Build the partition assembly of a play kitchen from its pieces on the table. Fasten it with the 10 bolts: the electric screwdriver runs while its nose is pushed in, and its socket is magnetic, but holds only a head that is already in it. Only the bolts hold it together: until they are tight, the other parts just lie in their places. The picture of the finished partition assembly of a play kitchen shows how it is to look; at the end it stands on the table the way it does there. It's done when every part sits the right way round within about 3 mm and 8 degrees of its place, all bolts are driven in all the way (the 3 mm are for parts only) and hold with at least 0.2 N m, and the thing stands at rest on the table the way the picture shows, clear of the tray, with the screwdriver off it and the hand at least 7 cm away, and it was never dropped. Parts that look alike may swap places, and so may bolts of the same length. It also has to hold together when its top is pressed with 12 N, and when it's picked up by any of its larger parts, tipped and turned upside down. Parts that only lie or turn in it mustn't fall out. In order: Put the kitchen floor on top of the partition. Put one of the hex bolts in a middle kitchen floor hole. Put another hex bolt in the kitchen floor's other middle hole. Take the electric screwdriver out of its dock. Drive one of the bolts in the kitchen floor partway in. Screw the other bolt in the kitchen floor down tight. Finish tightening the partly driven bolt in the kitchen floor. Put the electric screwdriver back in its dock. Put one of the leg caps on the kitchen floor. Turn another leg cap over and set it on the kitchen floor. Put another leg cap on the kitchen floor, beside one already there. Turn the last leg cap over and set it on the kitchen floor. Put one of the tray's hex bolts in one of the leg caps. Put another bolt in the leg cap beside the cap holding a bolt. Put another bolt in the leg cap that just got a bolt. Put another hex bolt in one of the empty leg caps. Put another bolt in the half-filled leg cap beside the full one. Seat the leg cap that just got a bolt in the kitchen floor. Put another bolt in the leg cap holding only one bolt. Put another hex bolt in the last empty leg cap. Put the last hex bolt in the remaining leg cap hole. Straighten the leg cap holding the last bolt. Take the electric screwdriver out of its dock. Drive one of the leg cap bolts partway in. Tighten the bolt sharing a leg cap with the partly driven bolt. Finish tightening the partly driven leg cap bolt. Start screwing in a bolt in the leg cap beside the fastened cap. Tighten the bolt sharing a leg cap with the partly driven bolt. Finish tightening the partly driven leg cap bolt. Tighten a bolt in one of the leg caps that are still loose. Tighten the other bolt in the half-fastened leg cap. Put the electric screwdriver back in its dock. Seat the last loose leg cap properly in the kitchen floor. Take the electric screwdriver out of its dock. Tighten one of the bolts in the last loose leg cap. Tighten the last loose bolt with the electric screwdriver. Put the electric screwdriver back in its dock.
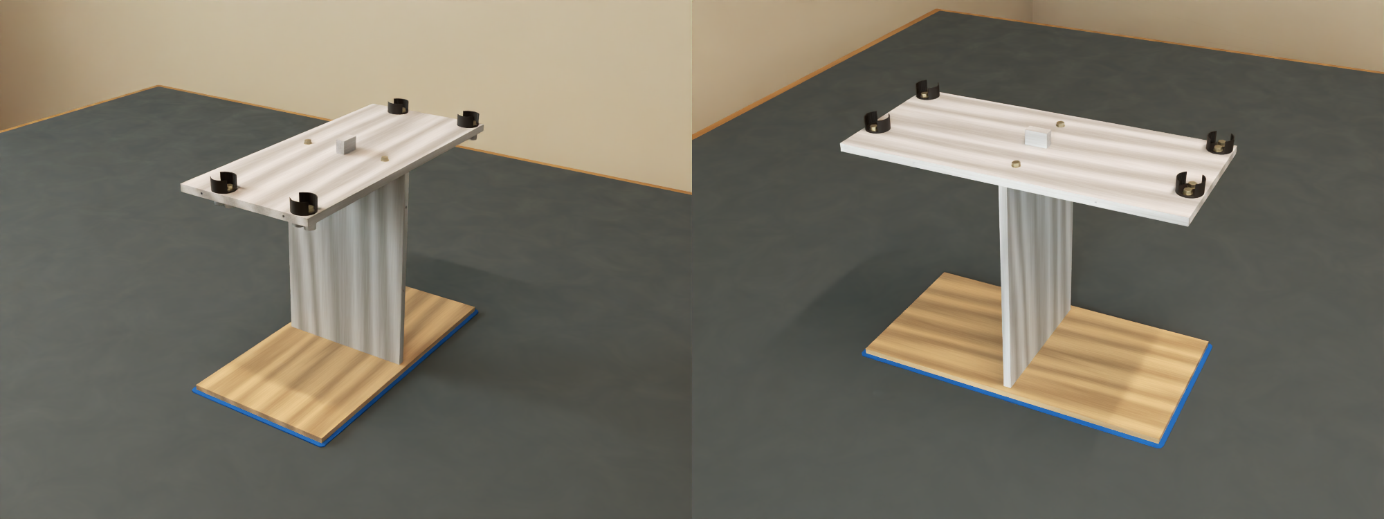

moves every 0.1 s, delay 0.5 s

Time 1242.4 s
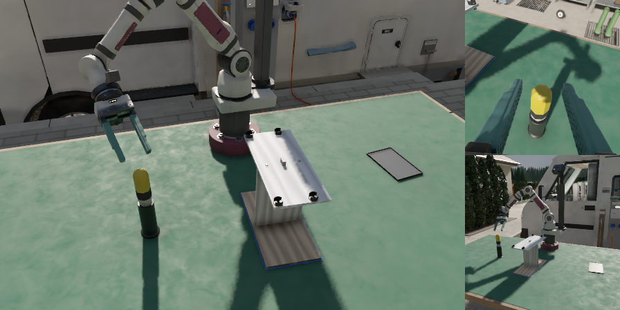C535 R446631430546553429416501446049

hold
hold
hold
hold
hold
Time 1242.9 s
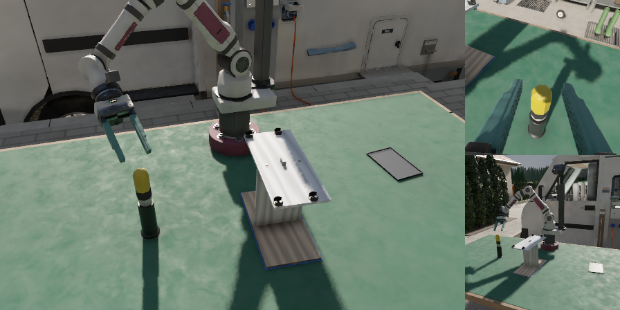C535 R446631430547553429416501446049

done
